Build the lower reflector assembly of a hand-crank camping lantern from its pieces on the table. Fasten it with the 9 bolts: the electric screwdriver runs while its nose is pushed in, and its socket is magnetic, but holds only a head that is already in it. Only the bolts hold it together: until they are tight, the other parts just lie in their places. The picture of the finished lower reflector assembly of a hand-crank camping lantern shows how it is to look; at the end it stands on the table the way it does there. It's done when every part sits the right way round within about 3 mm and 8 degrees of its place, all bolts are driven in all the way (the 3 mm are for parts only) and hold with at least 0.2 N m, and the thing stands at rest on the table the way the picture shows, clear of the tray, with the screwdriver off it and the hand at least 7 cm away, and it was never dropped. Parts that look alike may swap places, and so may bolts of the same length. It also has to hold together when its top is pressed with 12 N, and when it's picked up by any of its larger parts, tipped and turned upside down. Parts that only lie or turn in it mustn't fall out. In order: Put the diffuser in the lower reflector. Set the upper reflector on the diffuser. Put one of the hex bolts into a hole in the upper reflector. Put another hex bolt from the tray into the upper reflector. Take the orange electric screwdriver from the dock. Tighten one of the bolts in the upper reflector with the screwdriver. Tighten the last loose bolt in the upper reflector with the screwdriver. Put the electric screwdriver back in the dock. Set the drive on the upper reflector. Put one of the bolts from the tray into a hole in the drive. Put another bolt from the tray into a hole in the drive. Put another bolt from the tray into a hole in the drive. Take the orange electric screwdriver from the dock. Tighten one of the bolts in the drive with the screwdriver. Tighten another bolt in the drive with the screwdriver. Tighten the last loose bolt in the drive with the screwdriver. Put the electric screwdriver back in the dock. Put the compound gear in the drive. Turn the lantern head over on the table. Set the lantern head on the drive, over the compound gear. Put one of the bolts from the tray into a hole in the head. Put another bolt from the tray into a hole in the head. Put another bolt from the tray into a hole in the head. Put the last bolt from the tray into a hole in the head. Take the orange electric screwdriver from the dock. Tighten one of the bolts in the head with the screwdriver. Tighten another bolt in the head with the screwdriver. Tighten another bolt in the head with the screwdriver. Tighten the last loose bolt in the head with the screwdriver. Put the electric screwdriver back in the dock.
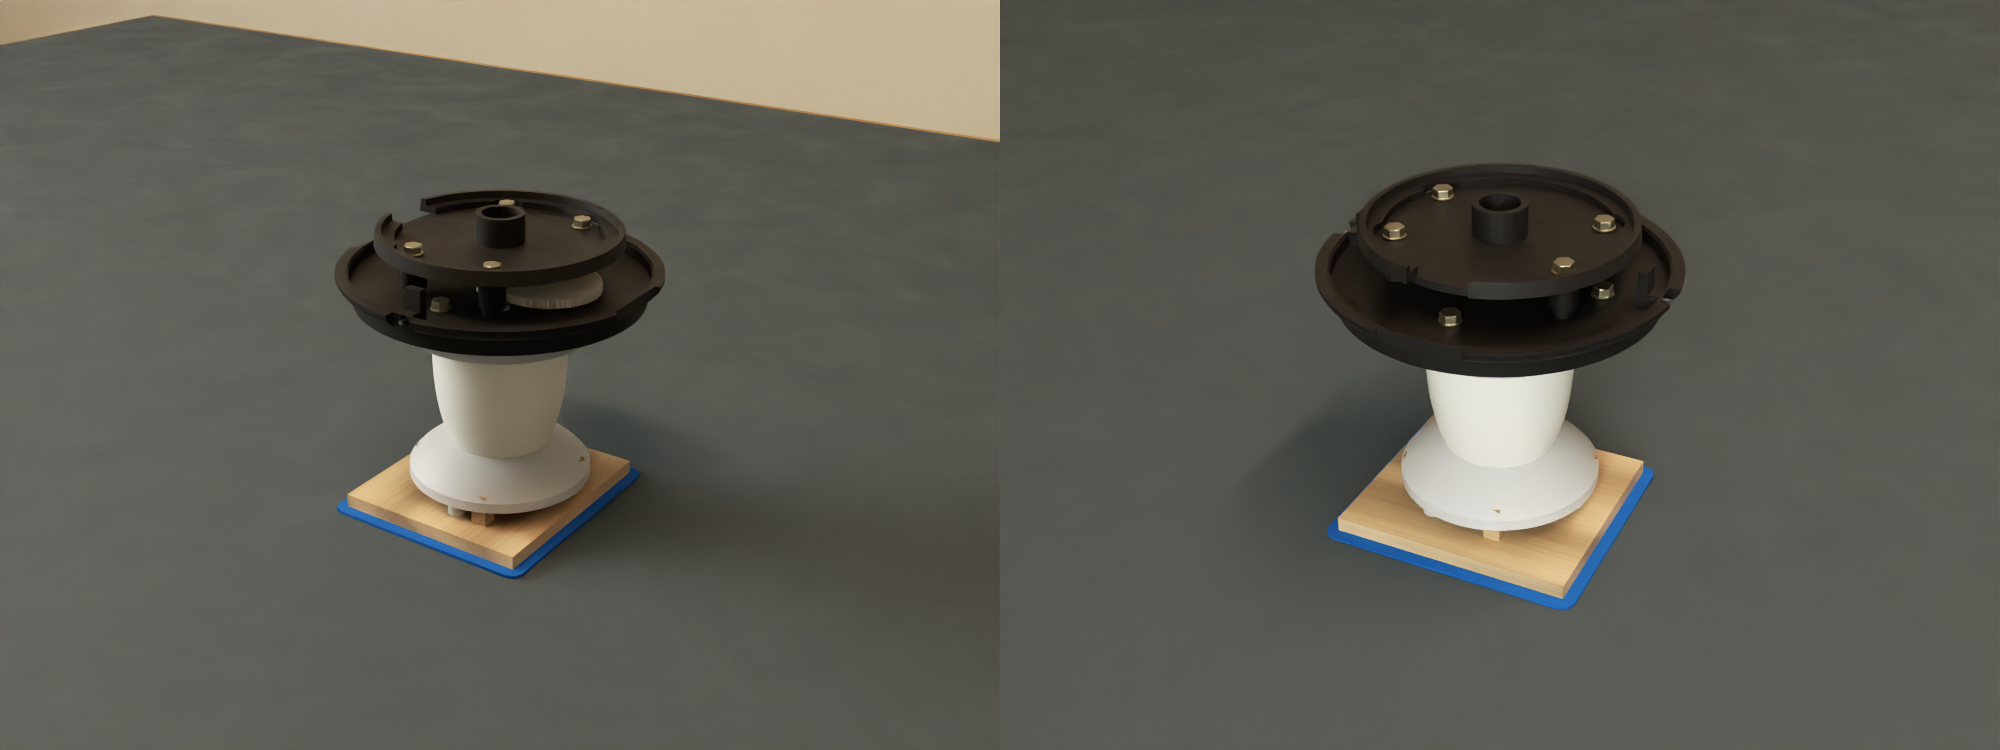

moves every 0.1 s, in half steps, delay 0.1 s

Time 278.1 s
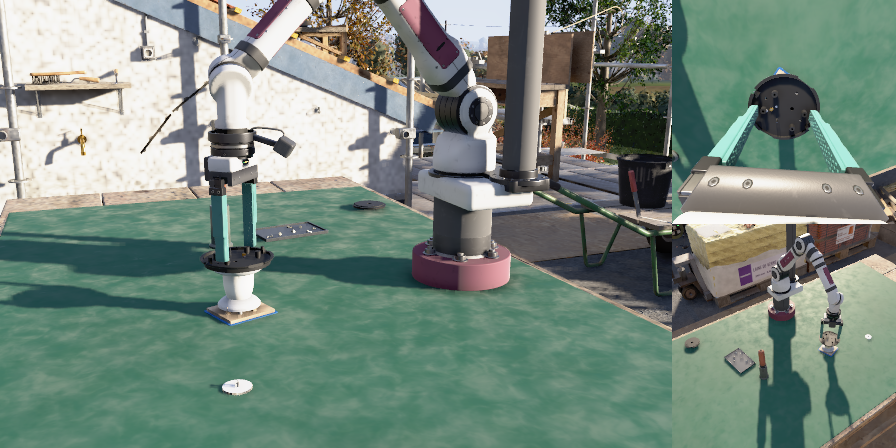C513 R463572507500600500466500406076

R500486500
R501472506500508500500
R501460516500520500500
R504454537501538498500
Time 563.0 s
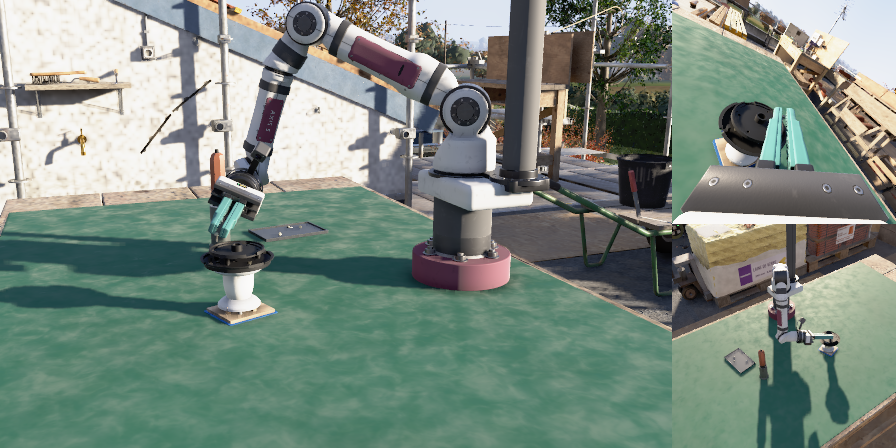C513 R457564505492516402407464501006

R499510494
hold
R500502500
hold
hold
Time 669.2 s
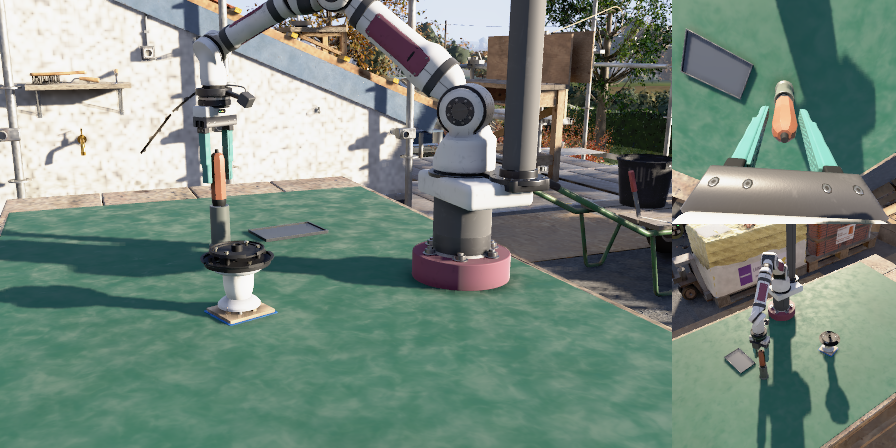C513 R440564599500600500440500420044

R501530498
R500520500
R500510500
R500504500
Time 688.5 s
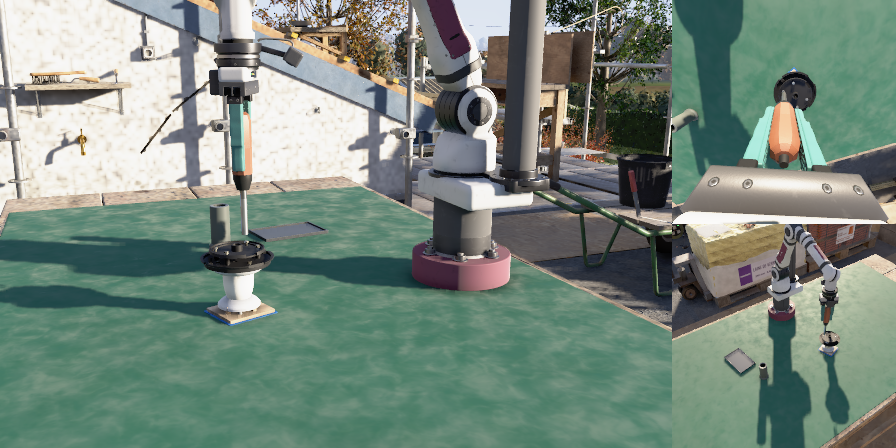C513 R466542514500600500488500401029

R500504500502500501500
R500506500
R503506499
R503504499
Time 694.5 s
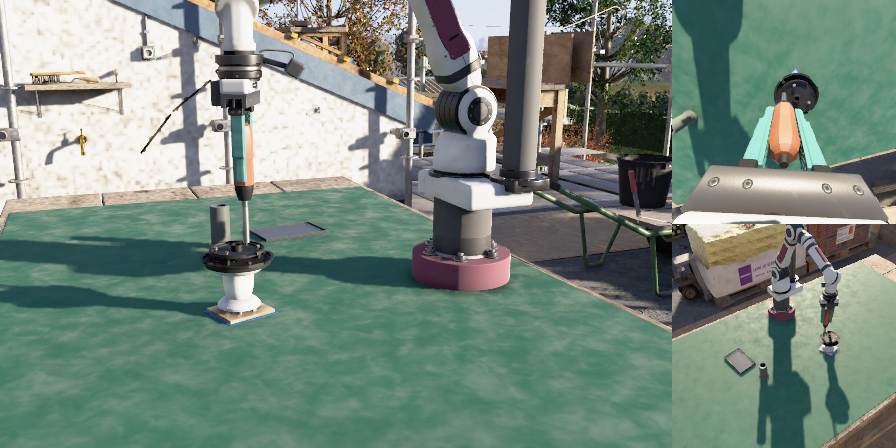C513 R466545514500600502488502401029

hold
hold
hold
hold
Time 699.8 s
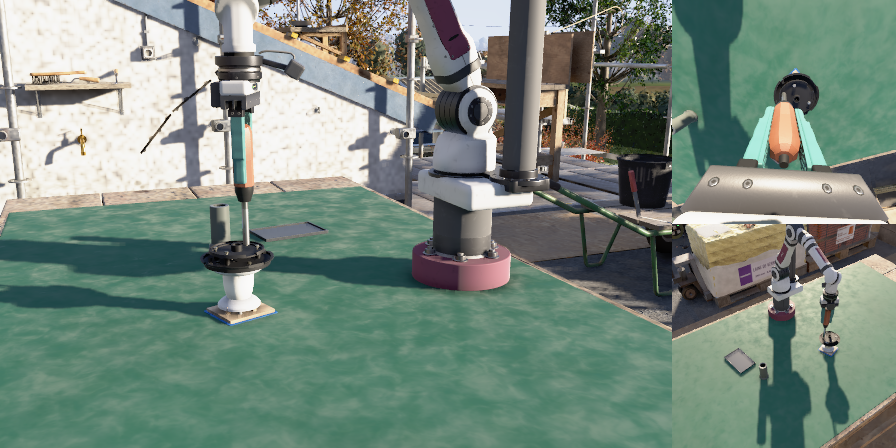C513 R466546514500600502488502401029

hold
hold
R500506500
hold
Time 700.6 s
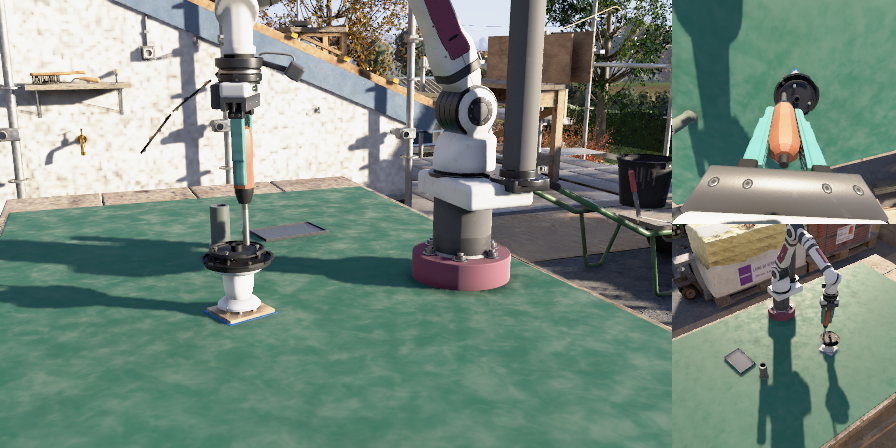C513 R466546514500600502488502401029

hold
R500508500
hold
hold
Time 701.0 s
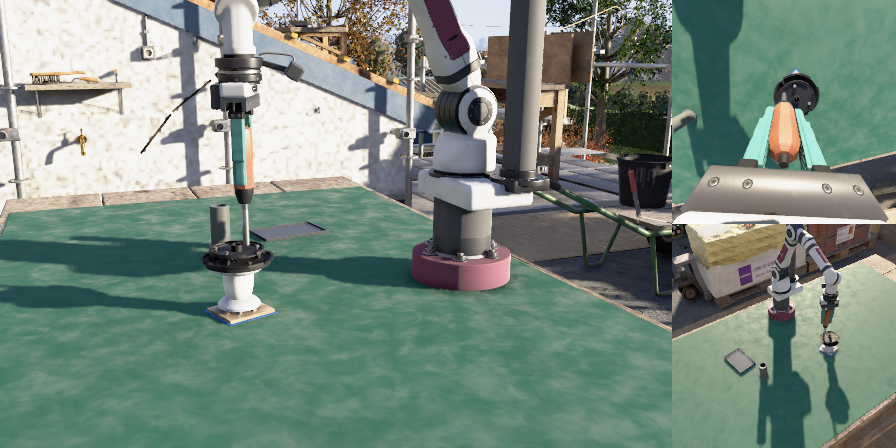C513 R466547514500600502488502401029

hold
hold
hold
hold
hold
hold
hold
hold
hold
hold
hold
hold
hold
hold
R500508500
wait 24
R499504497503500499500
R500500493507500500500
R499498487514500500500
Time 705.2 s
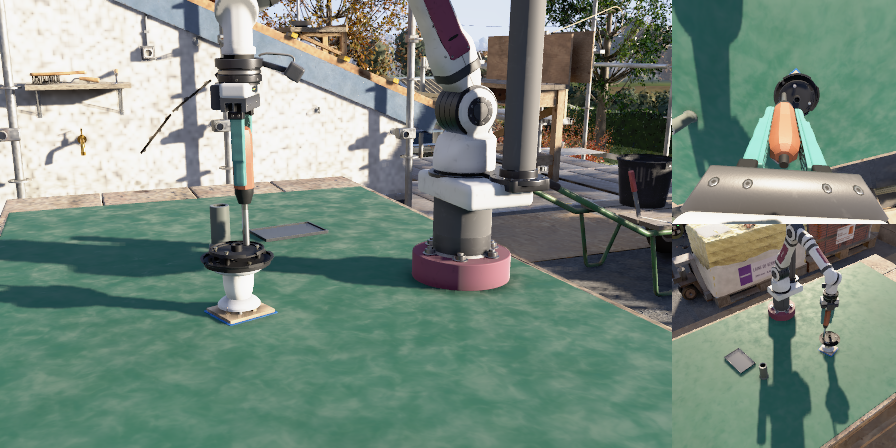C513 R466546513501600504488504401029

R499502477524500500500
R498506472532500500500
R498508467534500499500
R498510467536500498500
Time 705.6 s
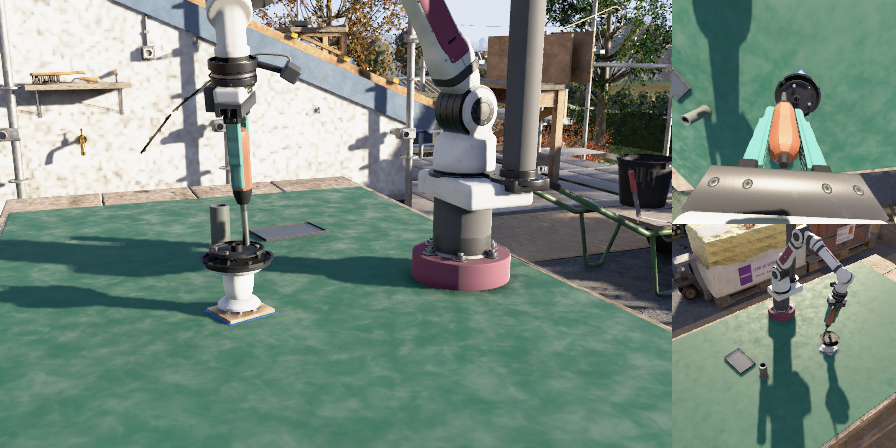C513 R466546508501597524488524404029

R500512468534500499500
R500510471527500499500
R500508478517500500500
R500502483510500500500
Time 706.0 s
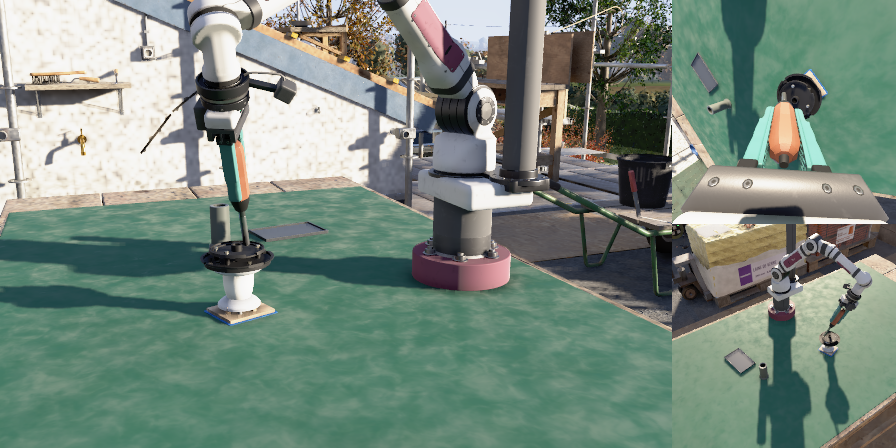C513 R466548502502589546488546412029

R500494490500500500500
R499488494496498499500
R499484497497496498500
R502480501495490494500
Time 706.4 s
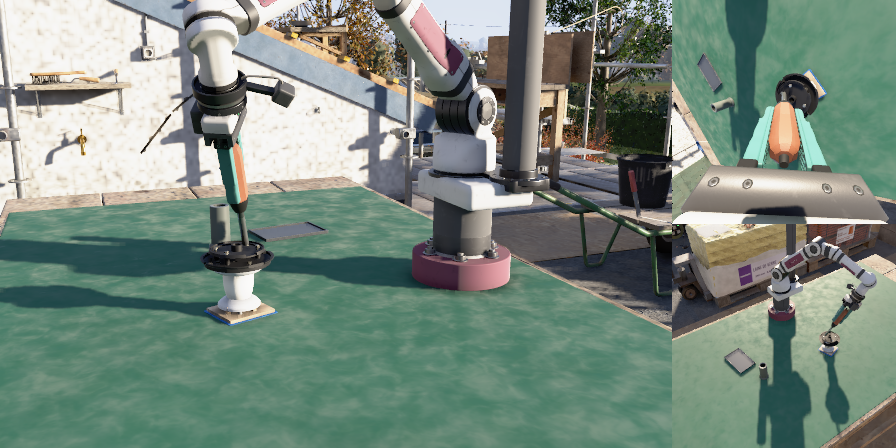C513 R465547500502588547489547412029

R504476505490478490500
R506474509483462483500
R508476513476446479500
R510480517471436478500
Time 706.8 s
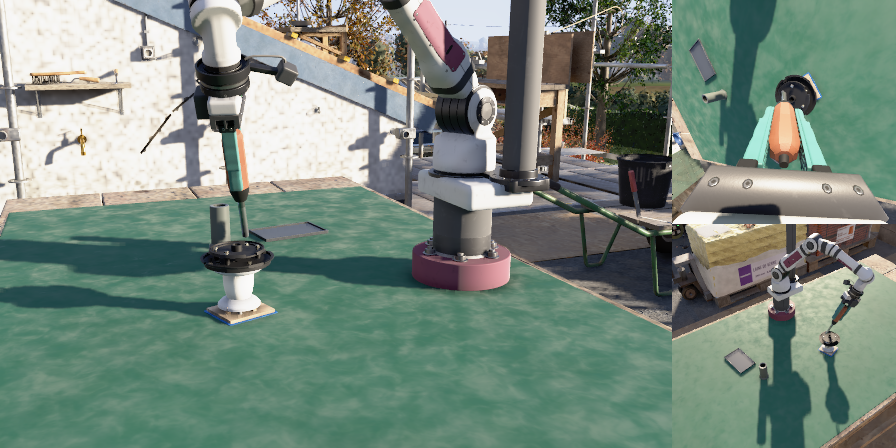C513 R466542501502593538513537408029

R514486519470432480500
R514492519473432483500
R500500500500500500500
hold
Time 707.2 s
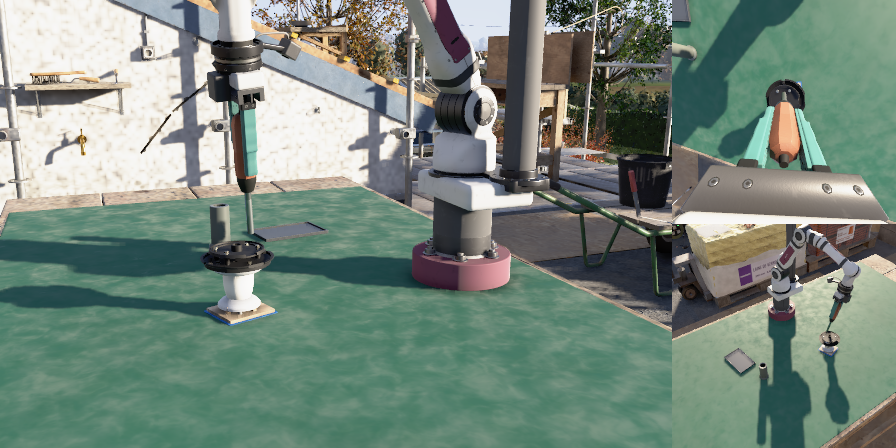C513 R469540505500598518556515418029

hold
hold
hold
R500496500
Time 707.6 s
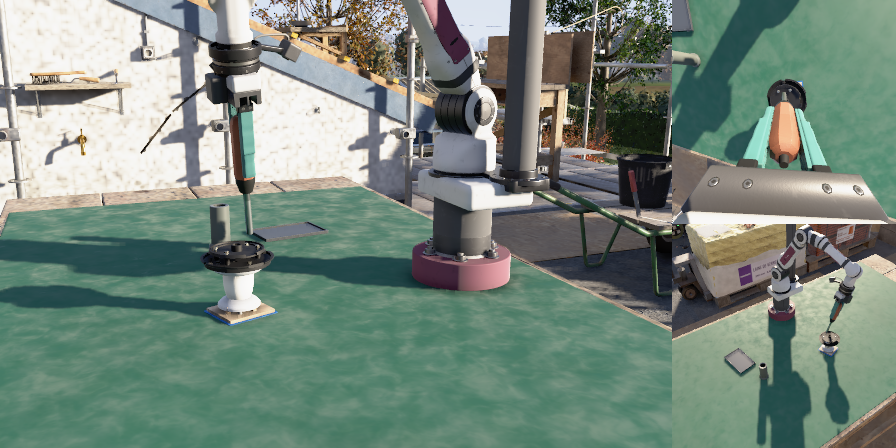C513 R468541504501597524544521413029

hold
R500498500
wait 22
R502498501498494499500
R504498505492478497500
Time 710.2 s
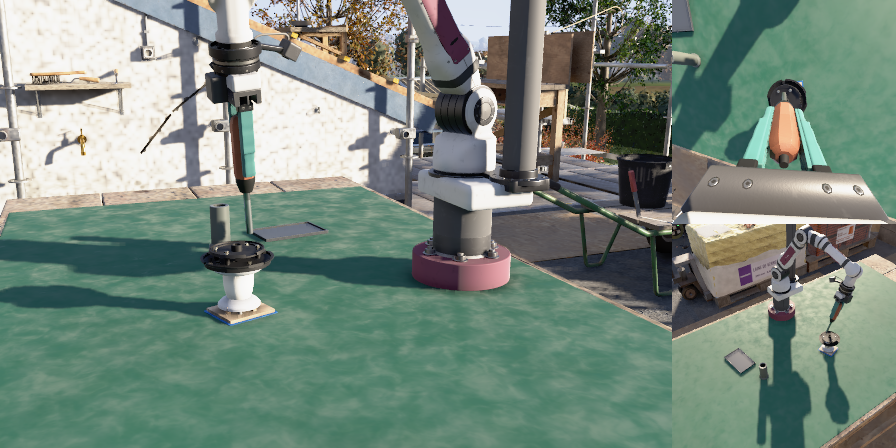C513 R468540504501597524544521413029

R506496509485460494500
R510494514478446490500
R512496518477440491500
R510500514479446495500
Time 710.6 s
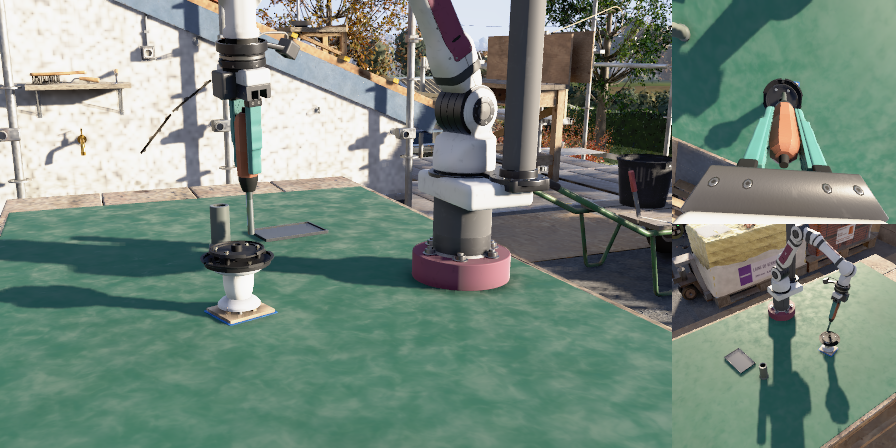C513 R470540506500599511570508429029

R506502509485460497500
R502502504491476499500
R502502501496488499500
hold
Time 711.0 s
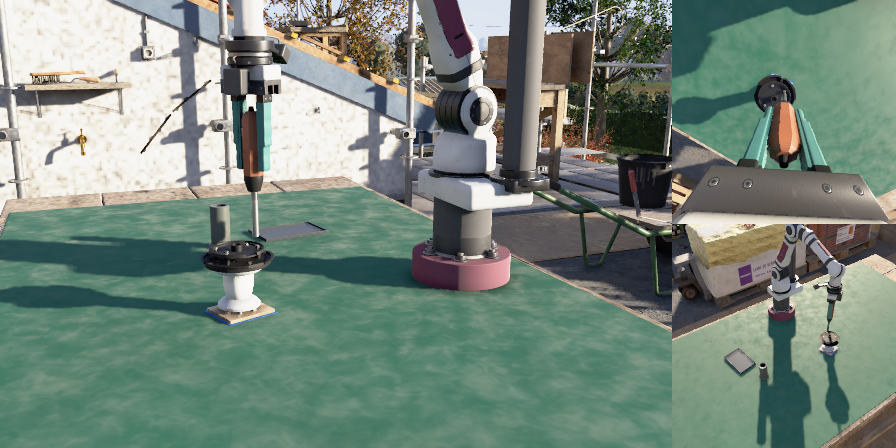C513 R471541508500600501586500449029

hold
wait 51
R500500500500502500500
R500502500500512500500
R501506503499526502500
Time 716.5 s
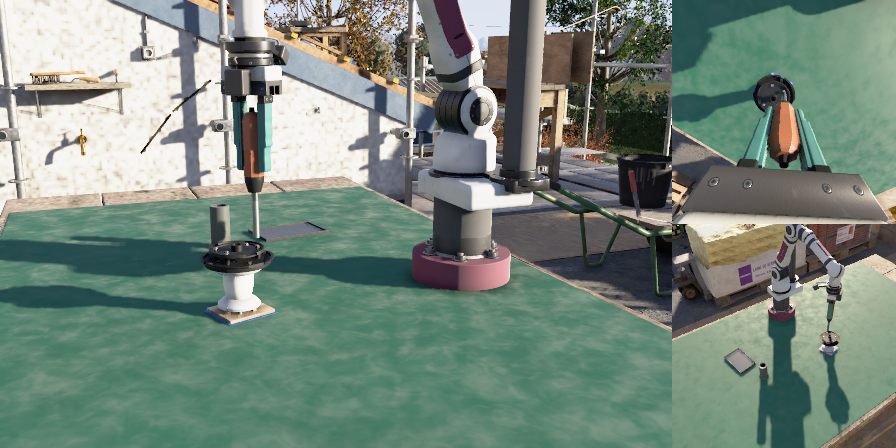C513 R471541508500600500586500448029

R501508503499532502500
R502508504500532500500
R501506503500522500500
hold
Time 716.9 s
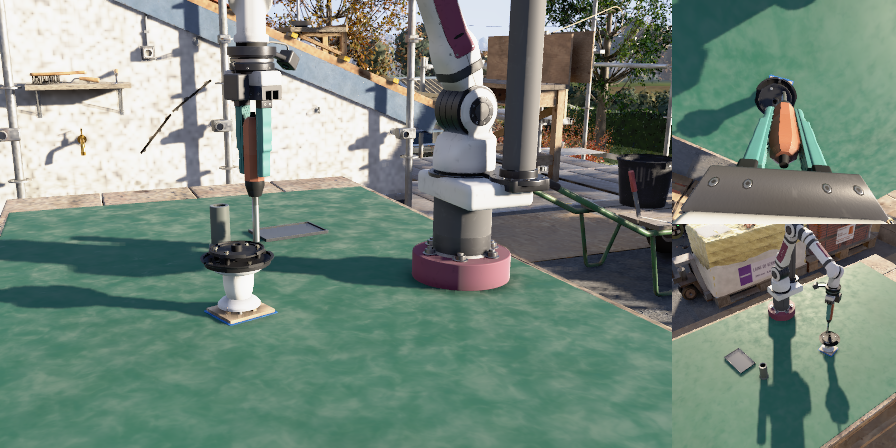C513 R471543508500600500572500431029

R500498500
hold
hold
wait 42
R500500500498500499500
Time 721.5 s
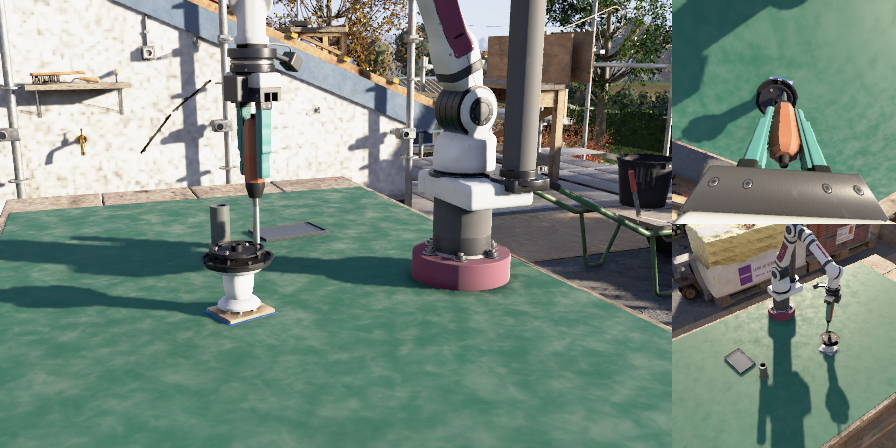C513 R471543508499600500571500430029

R501500503496500499500
R501500503
R502502501
R500504500
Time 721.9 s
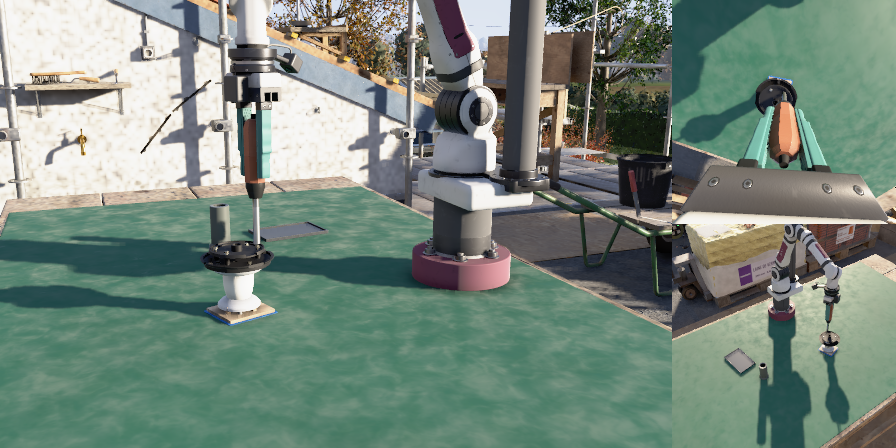C513 R471544509500600498571499430029

hold
R500500500
R500500500
hold
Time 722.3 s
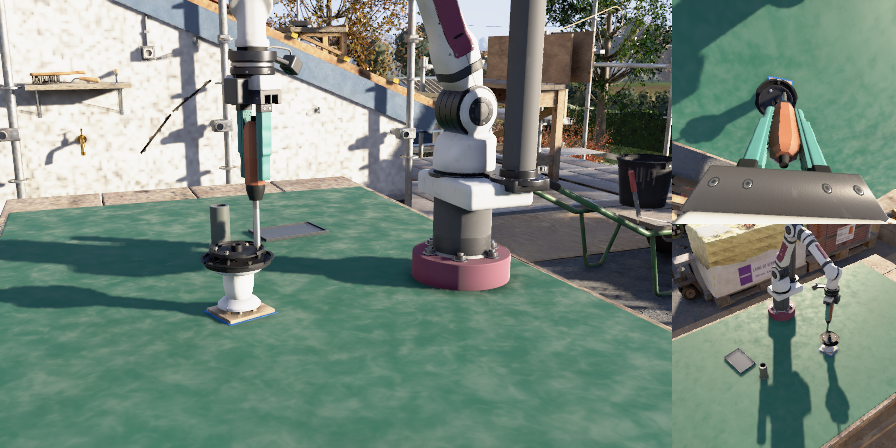C513 R471544509500600498571499430029

R501498498502500501500
hold
R503498499503500502500
R503500499
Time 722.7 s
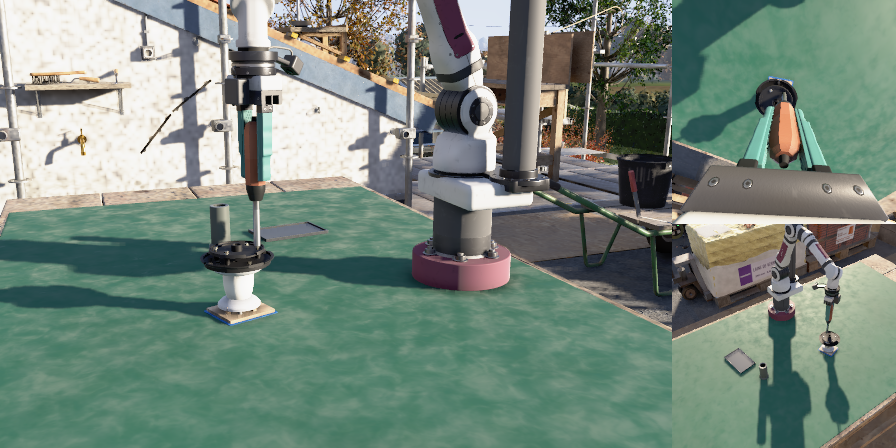C513 R471544509499600500571501430029

hold
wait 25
R500500500
R500504500
R500506500
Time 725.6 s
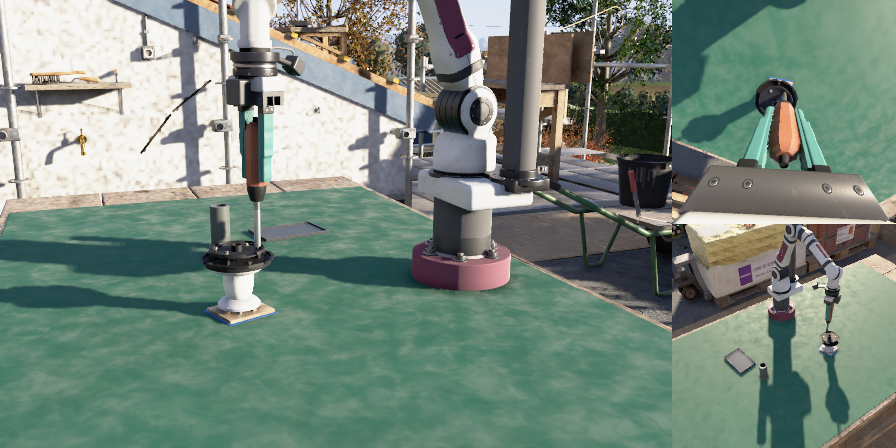C513 R472545508498600500571501430029

R500508500
hold
R500506500
R500508500
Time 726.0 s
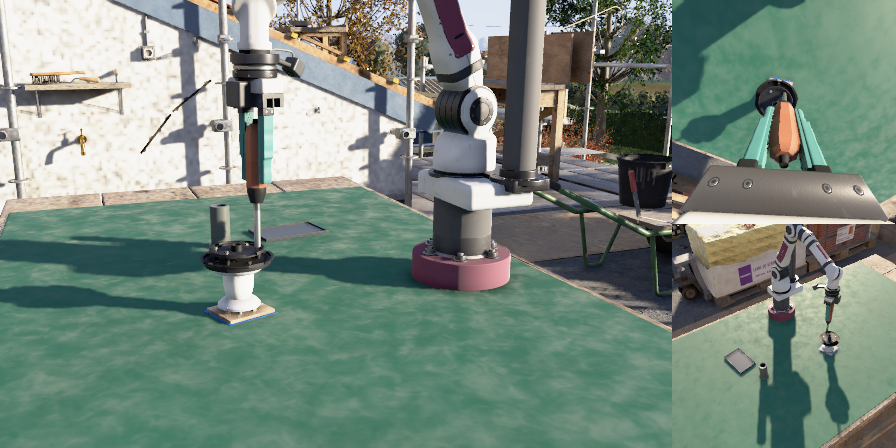C513 R472545508498600500571501430029

hold
hold
hold
R500508500
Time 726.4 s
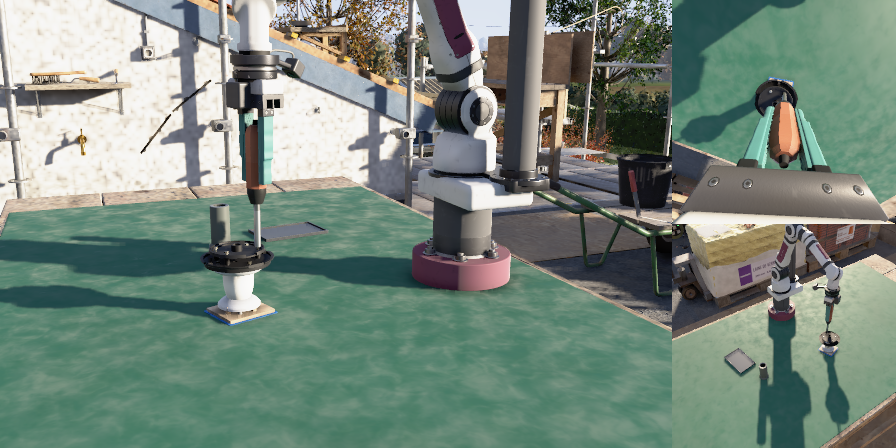C513 R472545508499600500571501430029

hold
R500508500
hold
hold
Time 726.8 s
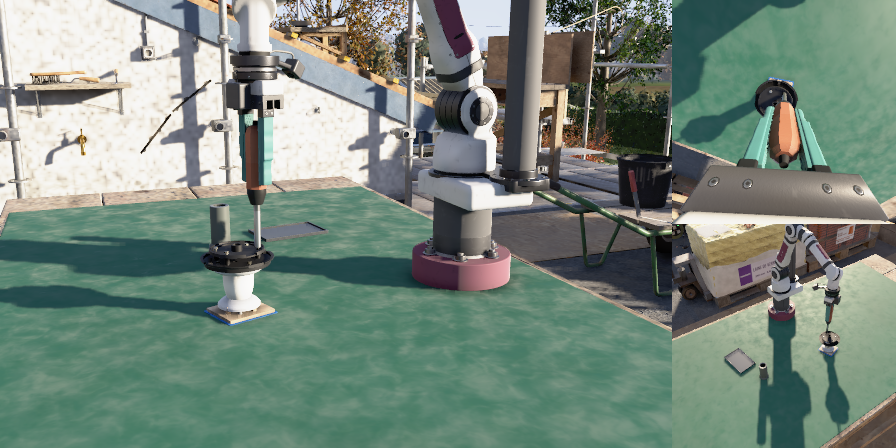C513 R472546508499600500571501430029

R500508500
R500508500
R500508500
R502510501
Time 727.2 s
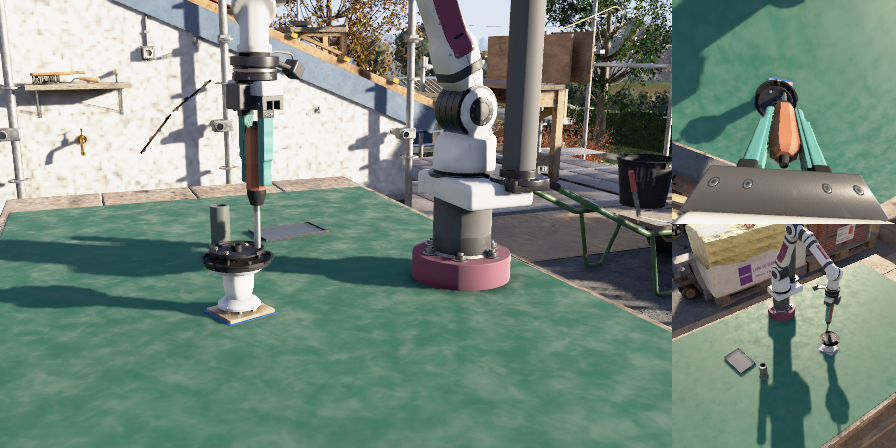C513 R472546508499600500571501430029

hold
hold
hold
R500510500
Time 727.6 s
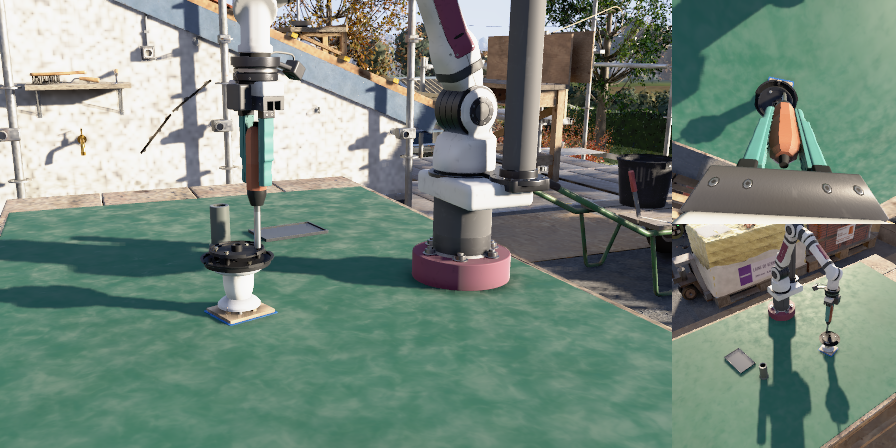C513 R472546508498600500571501430029

hold
hold
hold
hold
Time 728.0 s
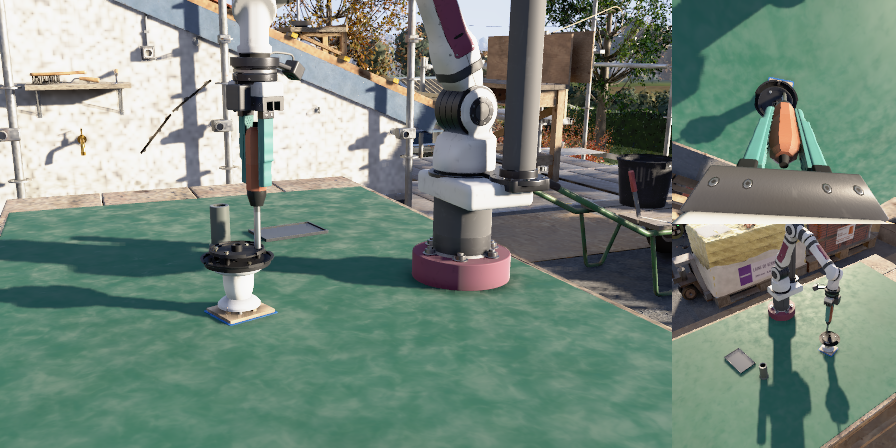C513 R472546508498600500571501430029

hold
hold
R500510500
hold
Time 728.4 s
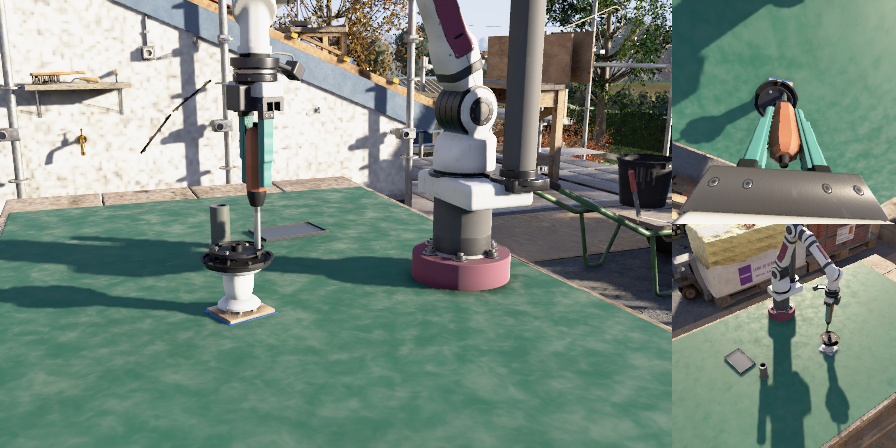C513 R472546508498600500571501430029

hold
hold
hold
hold
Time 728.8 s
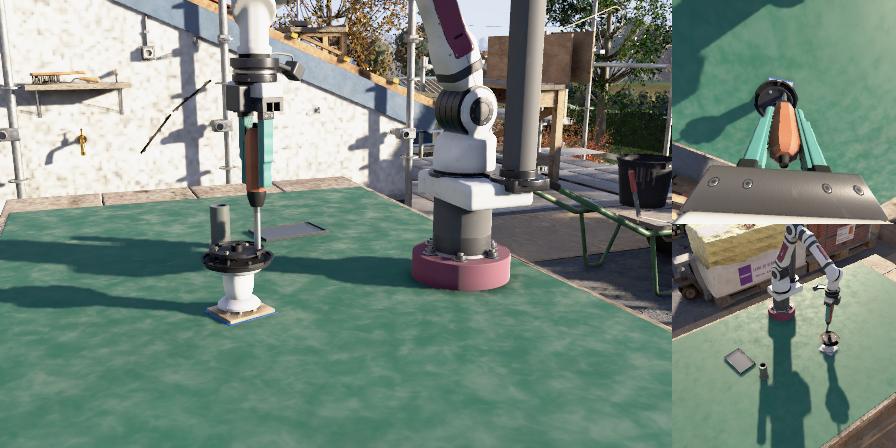C513 R472546508499600500571501430029

hold
hold
hold
hold
